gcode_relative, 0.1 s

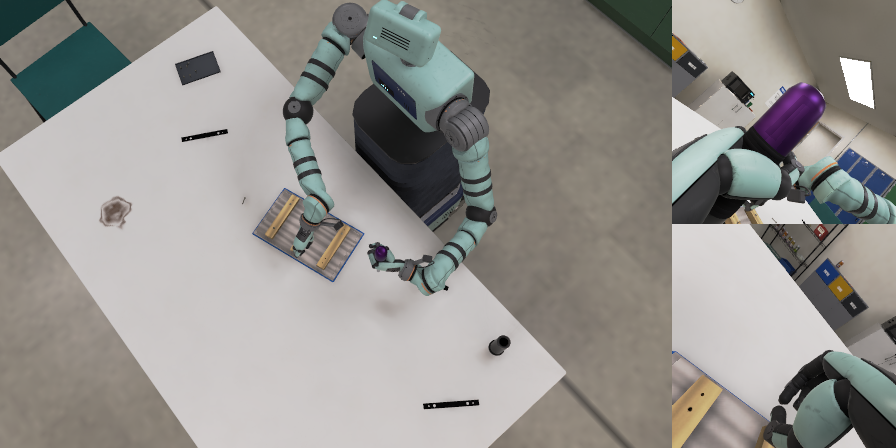R 588 131 78, 1 0 -100, 99 16 1, 0, tips 15 31 91, 15 49 92, 6 36 63. L 448 285 226, -19 -97 14, -98 17 -12, 0, tips 31 -53 87, 16 -28 62, 5 -27 61. Base. Camera 830 697 1909, -19 -29 -94, -76 64 -5

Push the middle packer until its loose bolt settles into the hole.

G4 P0
